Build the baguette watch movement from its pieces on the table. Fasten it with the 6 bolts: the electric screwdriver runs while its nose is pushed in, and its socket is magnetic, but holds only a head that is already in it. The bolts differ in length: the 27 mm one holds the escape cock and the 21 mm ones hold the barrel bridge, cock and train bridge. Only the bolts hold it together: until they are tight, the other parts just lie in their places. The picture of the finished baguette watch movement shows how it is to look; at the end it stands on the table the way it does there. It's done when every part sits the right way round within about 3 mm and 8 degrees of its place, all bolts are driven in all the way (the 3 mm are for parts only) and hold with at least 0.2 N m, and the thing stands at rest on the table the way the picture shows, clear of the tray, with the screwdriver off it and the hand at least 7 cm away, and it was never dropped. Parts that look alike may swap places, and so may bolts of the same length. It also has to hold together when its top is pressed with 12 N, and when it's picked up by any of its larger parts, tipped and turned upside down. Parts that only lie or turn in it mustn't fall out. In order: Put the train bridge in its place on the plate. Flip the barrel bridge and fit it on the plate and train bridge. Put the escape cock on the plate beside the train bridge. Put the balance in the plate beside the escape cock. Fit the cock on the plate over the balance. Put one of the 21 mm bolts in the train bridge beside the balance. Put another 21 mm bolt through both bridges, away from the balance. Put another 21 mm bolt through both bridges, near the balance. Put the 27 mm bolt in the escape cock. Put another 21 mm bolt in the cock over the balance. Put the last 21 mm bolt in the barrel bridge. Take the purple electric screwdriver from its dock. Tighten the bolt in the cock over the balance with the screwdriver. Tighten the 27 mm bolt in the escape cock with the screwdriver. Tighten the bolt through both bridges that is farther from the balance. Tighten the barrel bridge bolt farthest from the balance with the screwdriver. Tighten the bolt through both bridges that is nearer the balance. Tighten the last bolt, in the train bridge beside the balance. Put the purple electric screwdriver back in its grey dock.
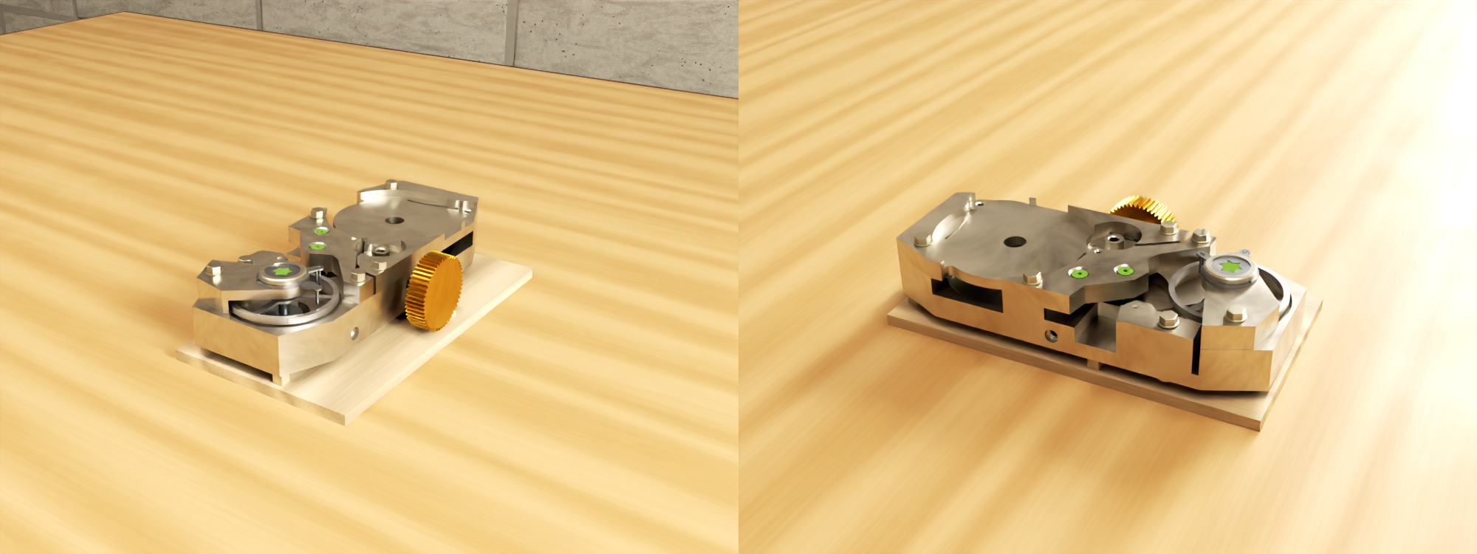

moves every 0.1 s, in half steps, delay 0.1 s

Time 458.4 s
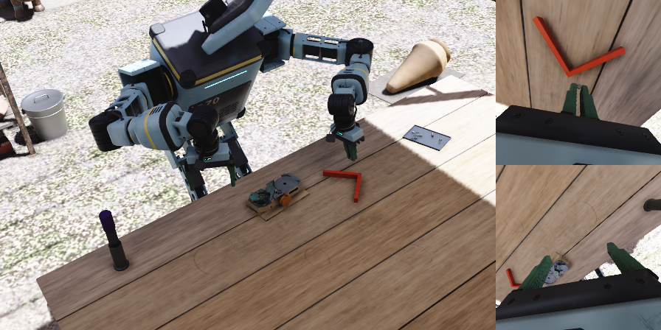C538 R454757554500600500400500492104e384721580 L559803631514599493443514581008e578747707

L406490450485494523500
L406490450485496523500
L410488451485496525500
L410490451485496525500e481514464
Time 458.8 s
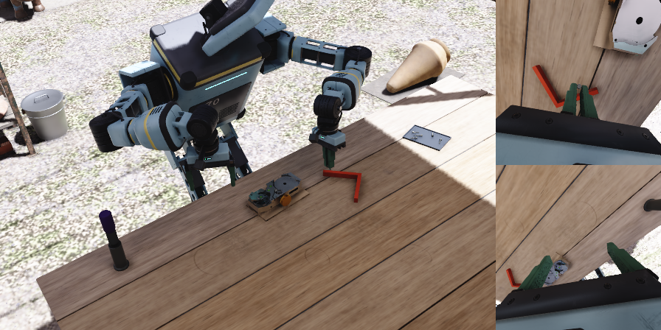C538 R454757554500600500400500492104e384722580 L538801620497598483438512577008e574750698

L410492451487496525500
L407492452487496525500
L405488454487496524500
L403488453487496524500
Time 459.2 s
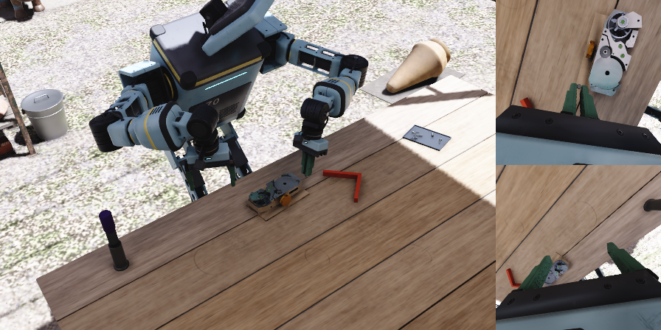C538 R454757554500600500400500492104e384722580 L518799609480594473433507574008e569754689

L407490452487496525500e469520463
L414496456487498524500
L436512468491498518500
L460528481495498511500
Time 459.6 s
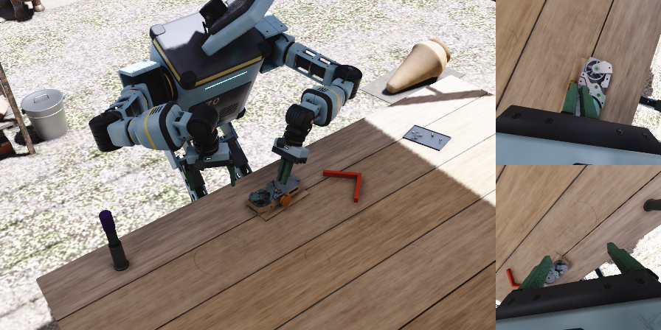C538 R454757554500600500400500492104e384722580 L498797599465586464431502572008e562759681

L482530489
L497526497
L500518500
L502512501
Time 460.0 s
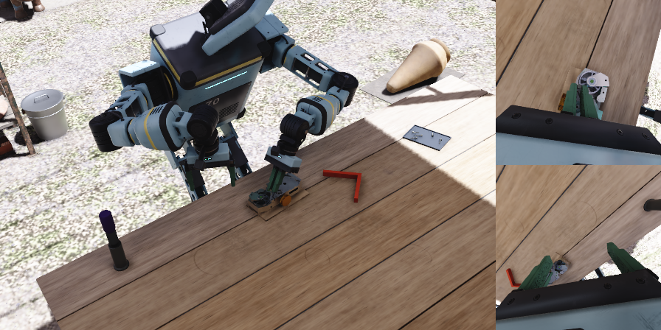C538 R454757554500600500400500492104e384722580 L495803598462585463430500572008e560763681

L499506502
L499504502
hold
hold
